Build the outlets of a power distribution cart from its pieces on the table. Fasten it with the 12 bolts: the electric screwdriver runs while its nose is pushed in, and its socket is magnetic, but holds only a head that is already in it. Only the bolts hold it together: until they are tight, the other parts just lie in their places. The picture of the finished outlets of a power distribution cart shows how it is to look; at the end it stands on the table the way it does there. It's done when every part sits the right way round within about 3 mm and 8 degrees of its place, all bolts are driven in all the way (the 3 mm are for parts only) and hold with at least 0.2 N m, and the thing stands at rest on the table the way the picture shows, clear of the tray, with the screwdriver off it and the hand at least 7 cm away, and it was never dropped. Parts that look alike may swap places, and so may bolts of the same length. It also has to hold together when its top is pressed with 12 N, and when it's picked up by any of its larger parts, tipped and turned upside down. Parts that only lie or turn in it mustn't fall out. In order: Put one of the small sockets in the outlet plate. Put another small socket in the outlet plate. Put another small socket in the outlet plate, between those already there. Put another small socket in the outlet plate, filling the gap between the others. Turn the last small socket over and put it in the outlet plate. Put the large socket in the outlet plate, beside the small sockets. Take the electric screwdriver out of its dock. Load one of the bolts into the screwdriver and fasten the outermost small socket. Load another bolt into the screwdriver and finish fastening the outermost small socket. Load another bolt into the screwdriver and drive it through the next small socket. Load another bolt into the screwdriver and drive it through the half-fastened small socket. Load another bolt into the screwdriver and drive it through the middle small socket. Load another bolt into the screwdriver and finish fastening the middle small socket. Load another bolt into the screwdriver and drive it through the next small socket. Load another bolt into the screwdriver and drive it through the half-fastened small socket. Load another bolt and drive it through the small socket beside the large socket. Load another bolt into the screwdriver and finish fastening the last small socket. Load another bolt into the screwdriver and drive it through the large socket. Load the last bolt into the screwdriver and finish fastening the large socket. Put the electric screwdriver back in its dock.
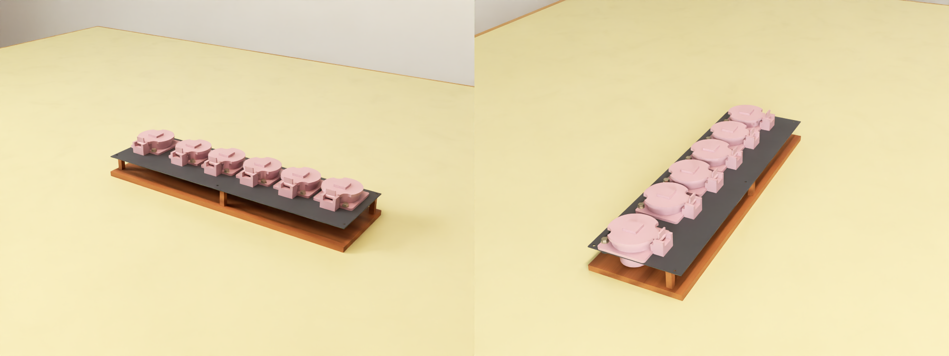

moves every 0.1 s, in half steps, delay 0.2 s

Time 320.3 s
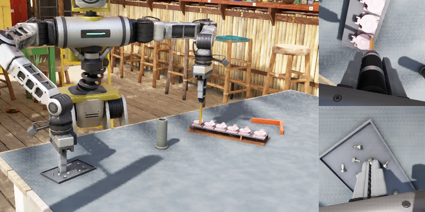C516 R426647553500600500453500588002e374552583 L544609652500600500461500408030e554551723

L502500499
L500502500
L500502500
hold
hold
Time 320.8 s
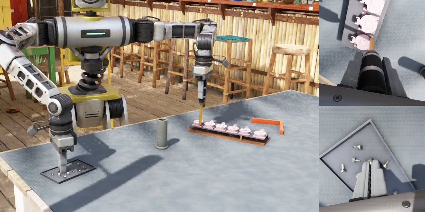C516 R426647553500600500453500588002e374552583 L544610652500600500461500408030e554551723

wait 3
L500500500
L503500500
L501500502
hold
L498500501
hold
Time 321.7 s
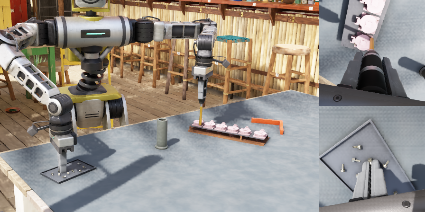C516 R426647553500600500453500588002e374552583 L545610652500600500461500408030e554551723

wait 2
L502500499
L500502500
L500506500
L501510502
L501514502
